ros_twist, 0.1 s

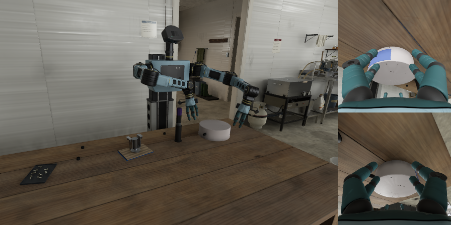R 332 64 874, 19 18 -97, -69 72 -1, 70, tips 19 -43 131, 19 43 131, -19 43 131, -19 -43 131. L 546 265 872, -18 -18 -97, 70 -72 0, 70, tips 19 43 131, 19 -43 131, -19 -43 131, -19 43 131. Base. Camera 1443 -679 1320, -85 42 -30, 44 90 2

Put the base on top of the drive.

right_twist: {linear: {x: -0.002, y: 0.002, z: -0.025}, angular: {x: 0.00, y: 0.00, z: 0.00}}
right_gripper: {position: 0.070}
right_thumb: {thumb_x: 0.000, thumb_y: 0.000, thumb_z: 0.000}
right_index: {index_x: 0.000, index_y: 0.000, index_z: 0.000}
right_middle: {middle_x: 0.000, middle_y: 0.000, middle_z: 0.000}
right_ring: {ring_x: 0.000, ring_y: 0.000, ring_z: 0.000}
left_twist: {linear: {x: -0.011, y: 0.007, z: -0.019}, angular: {x: 0.00, y: 0.00, z: 0.00}}
left_gripper: {position: 0.070}
left_thumb: {thumb_x: 0.000, thumb_y: 0.000, thumb_z: 0.000}
left_index: {index_x: 0.000, index_y: 0.000, index_z: 0.000}
left_middle: {middle_x: 0.000, middle_y: 0.000, middle_z: 0.000}
left_ring: {ring_x: 0.000, ring_y: 0.000, ring_z: 0.000}
cmd_vel: {linear: {x: 0.000, y: 0.000}, angular: {z: 0.00}}
